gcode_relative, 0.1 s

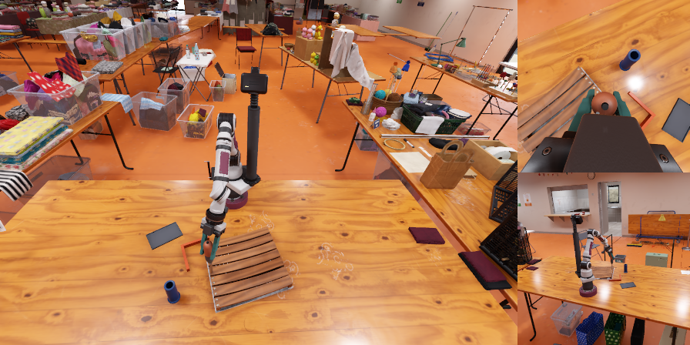R 390 280 189, 40 11 -91, 26 -97 0, 34. Camera 667 728 979, -61 -50 -62, -66 75 5

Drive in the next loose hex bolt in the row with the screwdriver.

G91 G1 X-0.5 Y-0.7 Z-0.2 A0.0 B0.0 C0.0 S0.2
